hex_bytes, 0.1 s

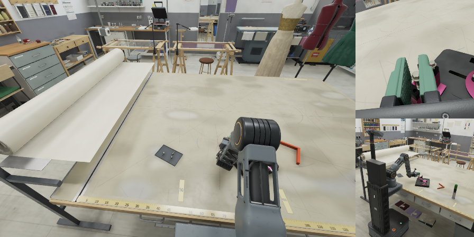R 322 616 561, 48 5 88, 88 0 -48, 13. Base. Camera 1502, 0 64 77, 100 0 0

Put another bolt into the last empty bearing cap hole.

7E67D87FA7FF80E7E7EBC800800800
